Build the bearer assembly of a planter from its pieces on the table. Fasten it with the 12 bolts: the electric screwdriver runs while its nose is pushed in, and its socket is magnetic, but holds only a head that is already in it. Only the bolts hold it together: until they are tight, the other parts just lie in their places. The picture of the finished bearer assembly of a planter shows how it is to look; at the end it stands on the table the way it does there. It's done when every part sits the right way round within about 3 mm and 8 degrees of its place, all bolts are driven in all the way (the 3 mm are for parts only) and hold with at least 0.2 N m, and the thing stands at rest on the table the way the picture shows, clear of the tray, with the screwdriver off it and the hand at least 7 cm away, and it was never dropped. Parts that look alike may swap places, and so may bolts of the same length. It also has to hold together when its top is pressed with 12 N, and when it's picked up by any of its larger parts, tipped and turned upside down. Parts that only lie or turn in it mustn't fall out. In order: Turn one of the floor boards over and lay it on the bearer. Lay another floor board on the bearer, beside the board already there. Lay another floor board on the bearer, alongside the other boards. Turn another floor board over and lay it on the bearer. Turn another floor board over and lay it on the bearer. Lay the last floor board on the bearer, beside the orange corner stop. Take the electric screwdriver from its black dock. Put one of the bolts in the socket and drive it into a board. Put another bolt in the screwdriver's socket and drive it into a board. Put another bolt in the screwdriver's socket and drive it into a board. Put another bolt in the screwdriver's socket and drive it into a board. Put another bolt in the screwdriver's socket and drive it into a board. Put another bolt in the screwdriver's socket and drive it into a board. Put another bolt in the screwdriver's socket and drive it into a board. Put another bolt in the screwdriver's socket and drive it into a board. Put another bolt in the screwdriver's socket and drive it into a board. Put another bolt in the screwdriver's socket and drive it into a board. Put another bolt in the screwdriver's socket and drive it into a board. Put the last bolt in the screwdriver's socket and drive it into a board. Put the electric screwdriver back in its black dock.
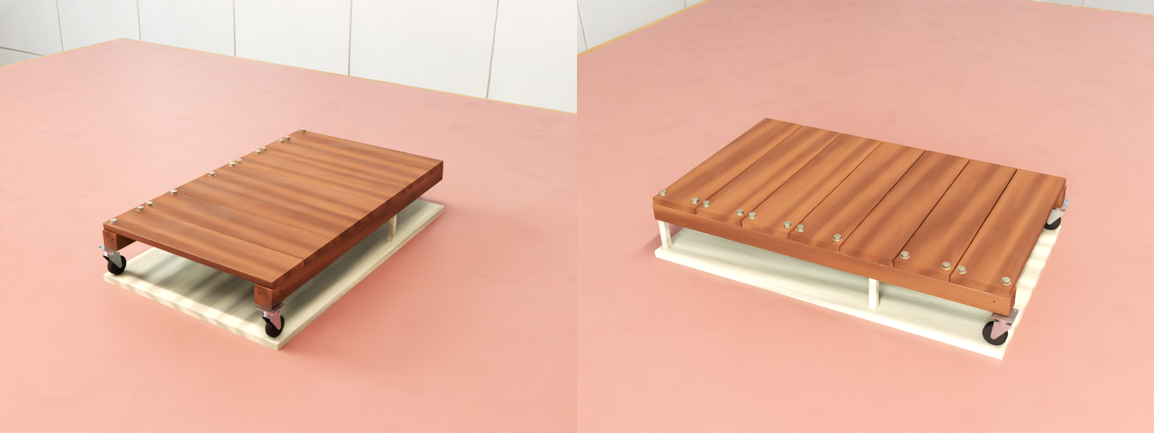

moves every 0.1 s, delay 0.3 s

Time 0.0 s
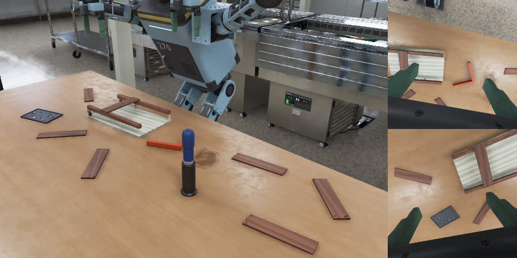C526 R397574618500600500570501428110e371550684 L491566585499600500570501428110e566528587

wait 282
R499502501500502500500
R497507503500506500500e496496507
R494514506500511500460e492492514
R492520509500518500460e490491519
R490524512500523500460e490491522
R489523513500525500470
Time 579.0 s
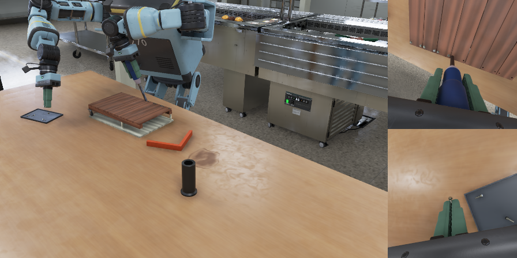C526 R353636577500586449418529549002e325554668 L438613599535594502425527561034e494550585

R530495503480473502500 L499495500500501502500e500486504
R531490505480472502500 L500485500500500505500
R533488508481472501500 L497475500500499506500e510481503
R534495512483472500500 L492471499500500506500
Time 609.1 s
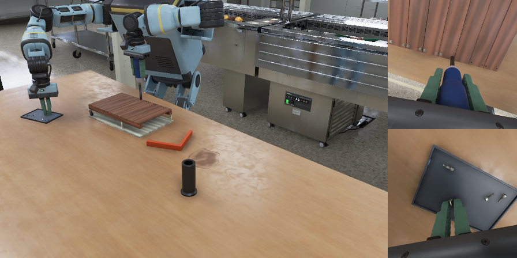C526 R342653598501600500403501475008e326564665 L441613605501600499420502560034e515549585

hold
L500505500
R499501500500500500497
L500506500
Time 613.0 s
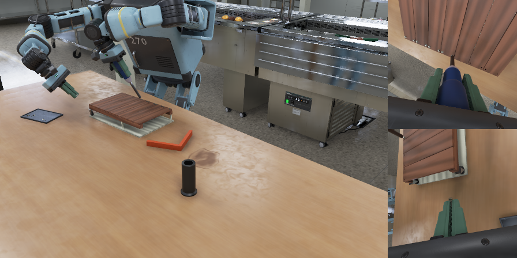C526 R375634605568573508461545420002e321575673 L429612603544589508428530562034e479546589

R524489497484498482500 L480465496497500514500
R524488496483500483500e503519508 L477468496497500517500
R524490495484501484500 L476473496497500518500
R523490493484503485500 L475473496498500517500
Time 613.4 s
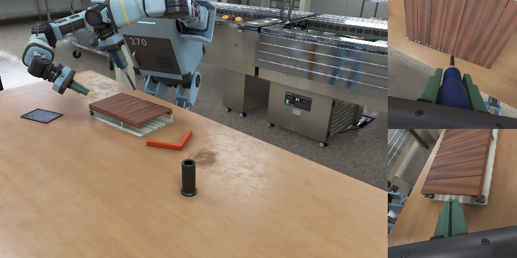C526 R387631604586551503482535408002e321586676 L425600602534594505425524561034e483539590

R522493493484504487500 L476474496498500514500
R522494493486504490500 L481483497498500509500
R522498494490504493500 L489496499
R519501495495502496500 L495504500
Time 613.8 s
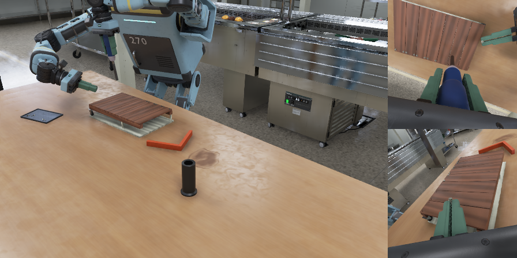C526 R397626602595528491487514402002e323596679 L415587601509600502421506561034e487533591

R513501497 L499507500
R507501499500500500500 L500506500
R503501500 L500505499
L500504500
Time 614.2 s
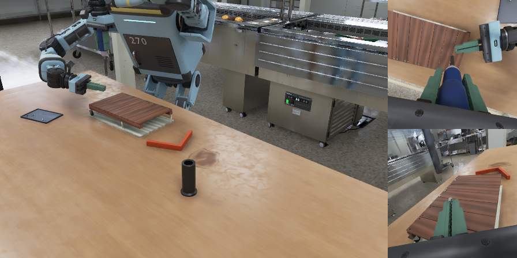C526 R406625599597516483483500401002e327603680 L409584600501600500421501561034e485532592

R500500500 L500503501
hold
L500500500
hold
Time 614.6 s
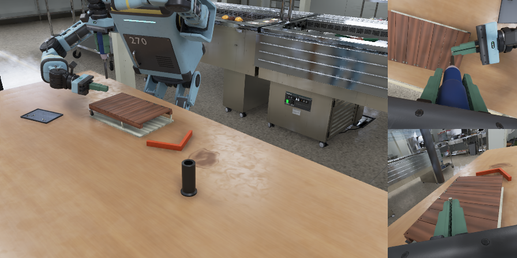C526 R408625599597516483483500401002e327604679 L409587600501600500421501561034e485534591

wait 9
L500501499
L499506496
L498511495
L498513497
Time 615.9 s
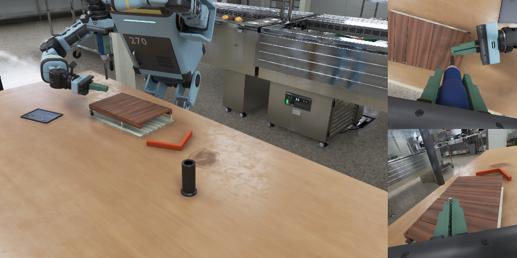C526 R408625599597516483483500401002e327604679 L409587600501600500421501561034e485534591

L499512500
L500509501
R500499500 L500506501
L500505501
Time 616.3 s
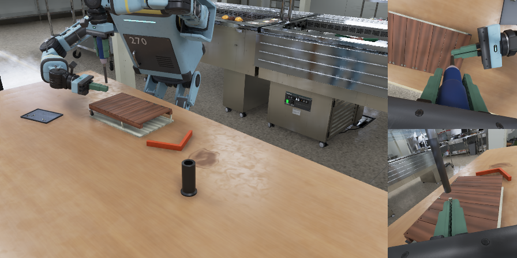C526 R408625599597516483483500401002e327604679 L408592598501600500421501561034e485536591

L500507501
L500507501
L500506500
hold
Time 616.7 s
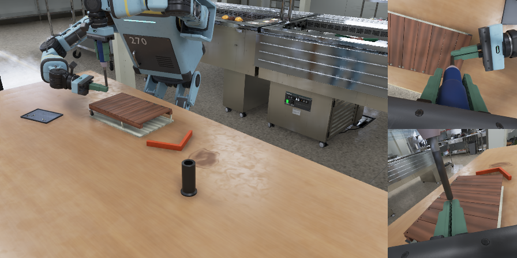C526 R408625599597516483483501401002e327604679 L408594598501600500421501561034e484538590

hold
L501499501
L501497501
L501498501
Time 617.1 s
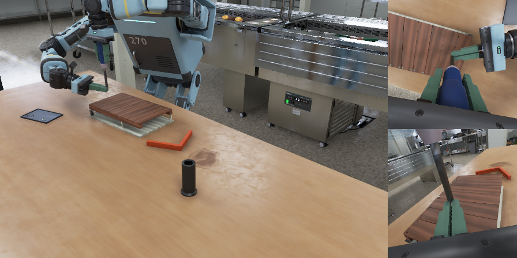C526 R408625599597517483483500402002e327604679 L408596598501600500421501561034e484538590

hold
hold
hold
hold
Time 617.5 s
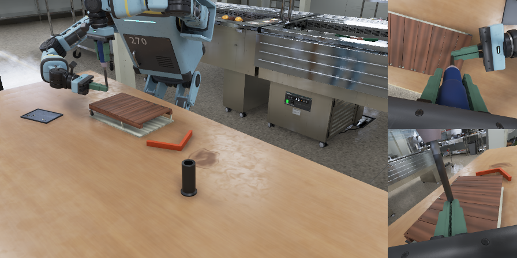C526 R408625599597516483483500401002e327604679 L408594598501600499421501561034e485538590

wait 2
R500500500500500500515
R500501500500500500511
R500501500 L500499500
R500501500
R497500500 L501496500
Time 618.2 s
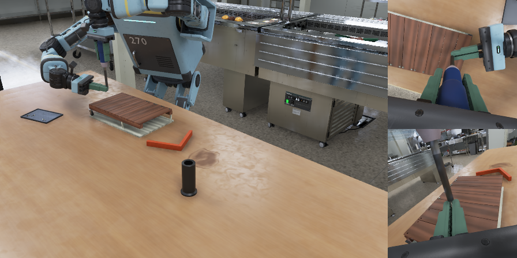C526 R408625599597516483483500401009e327604679 L408595599501600500421501561034e485538590

R490498502 L503492502
R480498503498500502500 L509490506
R470504502493496511500 L520495514
R462512500488493519500e489477497 L530502520e527494498
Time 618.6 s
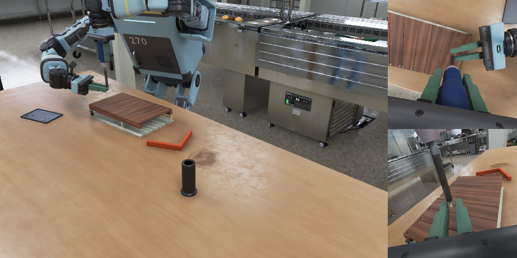C526 R408625599597516483483500401013e327604679 L408594599501600500421501561034e485538590

R461516497486491523500 L534508522
R460519495485489526500 L534512523501500500500
R459520495486488527500 L530513521
R457520496488487526500 L524514517
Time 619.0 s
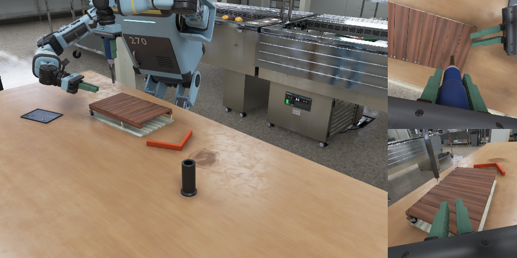C526 R396627599595529486489488401013e323598680 L416593604500600500421500561034e492535589

R455516495489487526500 L514512510
R453513493490486527500 L506508504
R452510493492486527500 L502503501
R451508493493486526500
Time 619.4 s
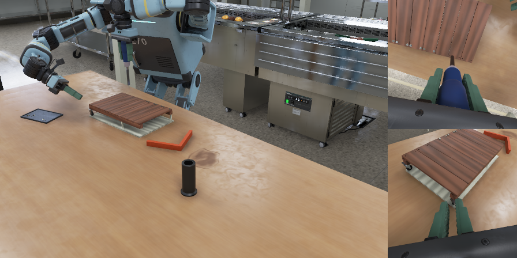C526 R377635597579561492515468406013e322589677 L430599613500600500421500561034e502537588

R449508495495487526500e501480491
R448507496496487526500 Le500498501
R448503495498487526500 L499499500
R451501495499488525500 L499500500
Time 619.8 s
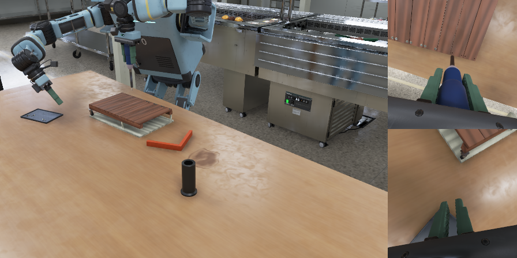C526 R356640594550586496547469418013e322581673 L431601614500600500421500561034e503538588

R459506496500490521500 L500503500
R469510496501493515500 L501505500
R485514498501497508500 L500505500
R497513499 L500504500
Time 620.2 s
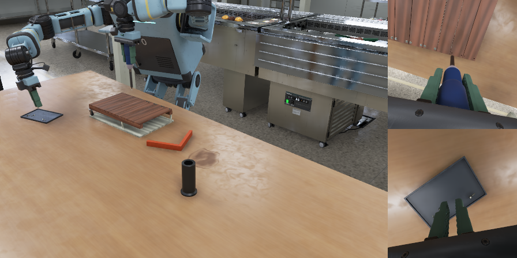C526 R333642593514599499571489430013e323574669 L431601614500600500421500561034e503537588

R501508500 L500503500
L500502500
hold
hold
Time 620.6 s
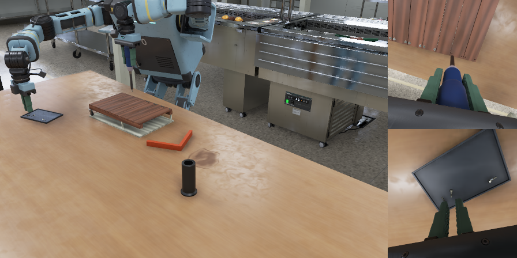C526 R325647592500600501576500435013e325575667 L431604614500600501421500561034e503539587

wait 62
R500500500499500500494
R500501500 L501500500
R501503501500501500500 L501502500
R501506501500502501500 L500504499
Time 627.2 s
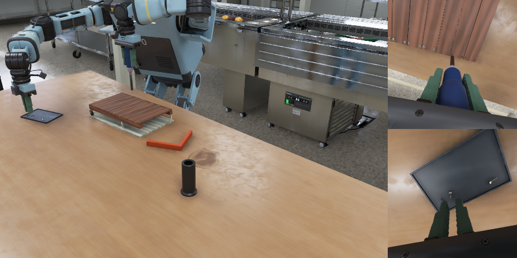C526 R325647592500600501576500435013e325575667 L431604614500600500421500561034e503539587

R501508501500502501500 L500506500
R500507501500502500500 L500505501
R500505502 L500503501
R500503501 L500502500
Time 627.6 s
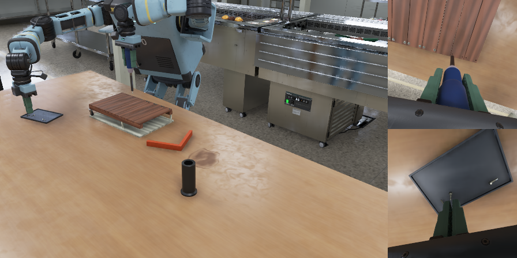C526 R326648592500600500575500433003e325576667 L431606614500600500421500561034e503540587

hold
R500500500
L500499500500499500500
hold
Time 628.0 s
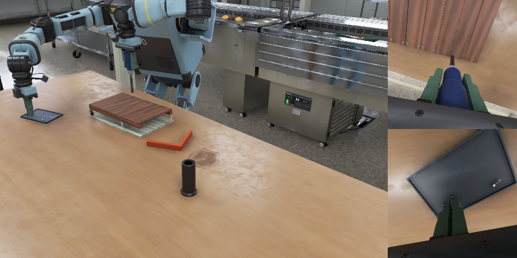C526 R326651592500600500573500432003e325577667 L431608614500600500421500561034e503541587

hold
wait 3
L500502501
L501504501
L501505500
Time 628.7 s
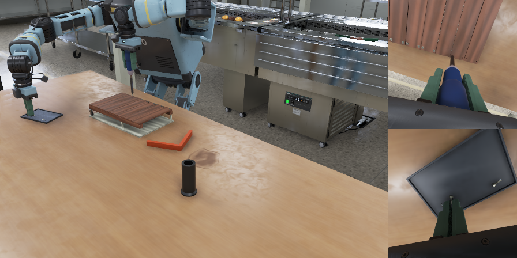C526 R326651592500600500573500432003e325577667 L431608614500600500420500560034e503541587

L501504500
L500503500
L500502500
L500502500
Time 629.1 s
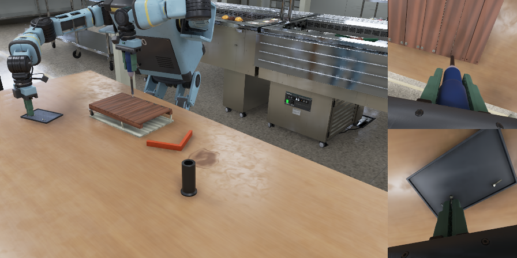C526 R326651592500600500573500432003e325577667 L431610614500600500420500560034e503542586

L501502500
L500502500
L500502500
L500503500
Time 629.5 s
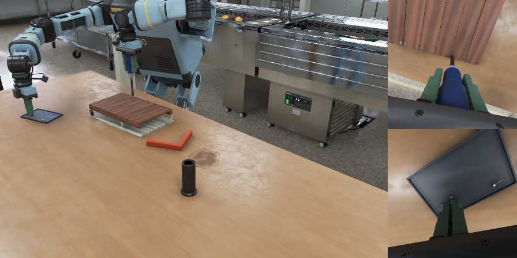C526 R326651592500600500573500432003e325577667 L431611614500600500420500560034e502542586

L500504499
hold
L500499500
hold
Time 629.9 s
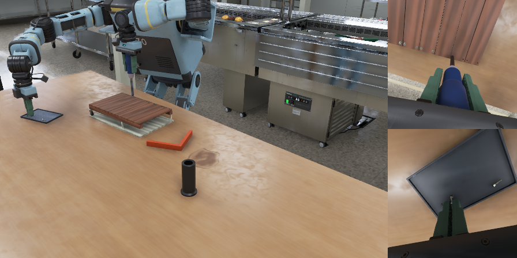C526 R326651592500600500573500432003e325577667 L431611614500600501420500560034e502543586

hold
hold
hold
hold
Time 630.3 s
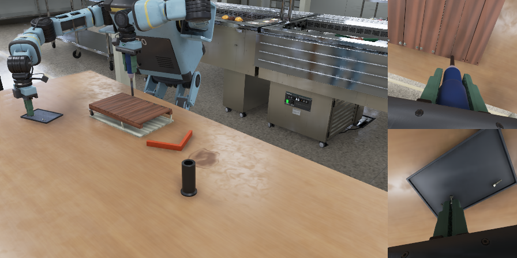C526 R326651592500600500573500432003e325577667 L431611614500600501420500560034e502543586

hold
L501502500
L501504500
L501505500
L500505500
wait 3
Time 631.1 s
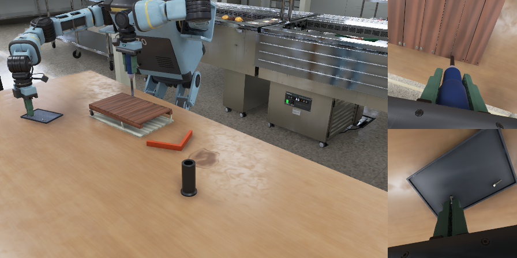C526 R326651592500600500573500432003e325577667 L431612614500600500420500560034e502543586

hold
Le501514496
R500501500 L501504500
R500503499 L501505499
